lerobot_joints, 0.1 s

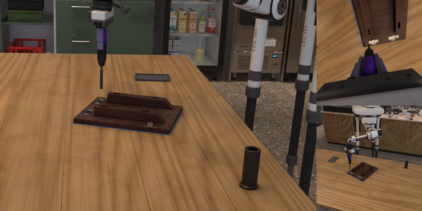R joints -14 105 96 90 75 84 -32, 716 -288 214, 0 -1 -100, 68 73 -1, 32. Torso joints 658. Base. Camera 1517 1317 591, -52 -80 -31, -85 53 5
{"j1.pos": -14.1, "j2.pos": 104.6, "j3.pos": 96.0, "j4.pos": 90.2, "j5.pos": 75.5, "j6.pos": 83.6, "j7.pos": -31.7, "grip.pos": 29, "t1.pos": 658.5, "forward.pos": 0.0, "left.pos": 0.0, "turn_left.pos": 0.0}

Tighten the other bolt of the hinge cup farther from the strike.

{"j1.pos": -15.1, "j2.pos": 104.0, "j3.pos": 96.7, "j4.pos": 91.4, "j5.pos": 76.1, "j6.pos": 82.8, "j7.pos": -31.8, "grip.pos": 0, "t1.pos": 658.6, "forward.pos": 0.0, "left.pos": 0.0, "turn_left.pos": 0.0}
